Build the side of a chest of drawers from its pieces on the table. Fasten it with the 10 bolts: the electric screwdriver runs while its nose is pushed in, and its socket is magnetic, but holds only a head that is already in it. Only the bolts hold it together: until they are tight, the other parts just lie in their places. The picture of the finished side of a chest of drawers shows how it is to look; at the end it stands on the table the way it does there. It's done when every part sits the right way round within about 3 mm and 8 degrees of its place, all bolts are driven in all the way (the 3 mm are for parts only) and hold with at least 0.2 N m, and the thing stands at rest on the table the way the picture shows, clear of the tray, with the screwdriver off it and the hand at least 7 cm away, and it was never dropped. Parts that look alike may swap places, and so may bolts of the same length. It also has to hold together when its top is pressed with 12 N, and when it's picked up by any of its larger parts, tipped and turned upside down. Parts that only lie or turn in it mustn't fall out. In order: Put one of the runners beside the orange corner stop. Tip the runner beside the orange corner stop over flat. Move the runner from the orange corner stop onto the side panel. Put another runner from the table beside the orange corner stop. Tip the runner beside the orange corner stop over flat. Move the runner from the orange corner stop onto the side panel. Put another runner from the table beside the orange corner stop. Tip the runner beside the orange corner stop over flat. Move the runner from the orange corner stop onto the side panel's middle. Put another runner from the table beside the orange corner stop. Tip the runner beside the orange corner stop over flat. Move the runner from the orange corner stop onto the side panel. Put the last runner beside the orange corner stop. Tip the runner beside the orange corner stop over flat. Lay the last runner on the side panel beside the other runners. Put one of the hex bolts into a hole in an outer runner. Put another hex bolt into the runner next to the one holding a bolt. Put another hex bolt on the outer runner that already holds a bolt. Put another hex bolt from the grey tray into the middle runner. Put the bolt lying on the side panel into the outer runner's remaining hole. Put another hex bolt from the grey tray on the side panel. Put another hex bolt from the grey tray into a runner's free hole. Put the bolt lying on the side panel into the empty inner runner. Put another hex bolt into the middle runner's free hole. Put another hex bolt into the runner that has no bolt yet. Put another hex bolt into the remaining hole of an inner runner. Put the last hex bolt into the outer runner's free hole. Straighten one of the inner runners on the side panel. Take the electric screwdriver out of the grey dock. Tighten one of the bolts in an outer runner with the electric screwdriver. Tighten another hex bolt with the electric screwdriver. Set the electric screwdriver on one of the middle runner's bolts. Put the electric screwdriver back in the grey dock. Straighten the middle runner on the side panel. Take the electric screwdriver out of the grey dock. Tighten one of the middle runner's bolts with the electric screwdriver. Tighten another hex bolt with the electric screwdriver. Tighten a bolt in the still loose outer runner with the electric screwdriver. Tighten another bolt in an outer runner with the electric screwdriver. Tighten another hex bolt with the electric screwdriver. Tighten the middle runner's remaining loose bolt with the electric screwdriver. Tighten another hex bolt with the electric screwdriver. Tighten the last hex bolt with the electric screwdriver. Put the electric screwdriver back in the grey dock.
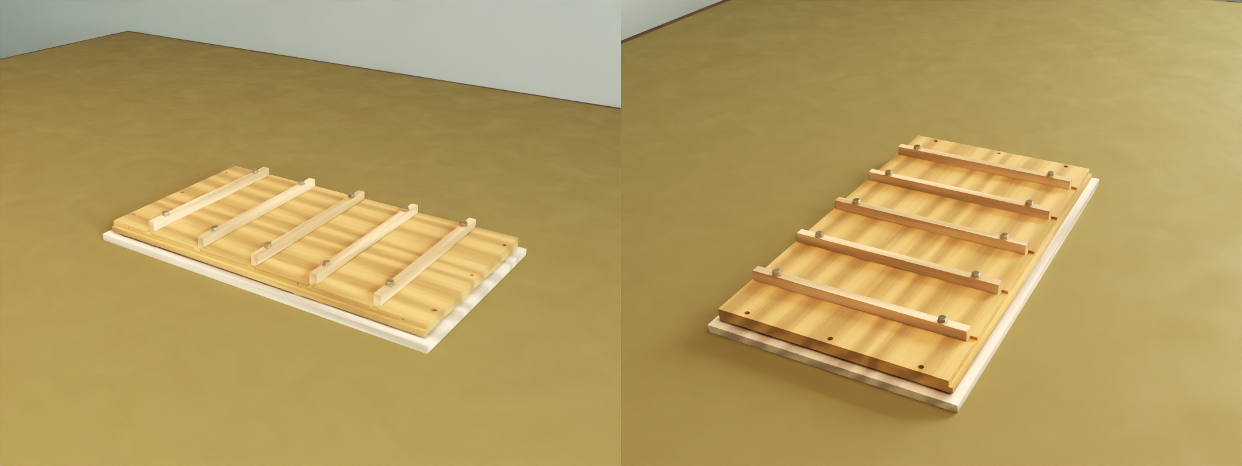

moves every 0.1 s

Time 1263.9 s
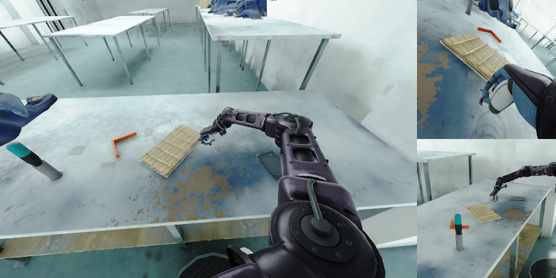C545 R497633373493598479406501535000t515533590i516543592m506536559r492535552l482533547e561570325 E466544

R499488498
hold
hold
hold
hold
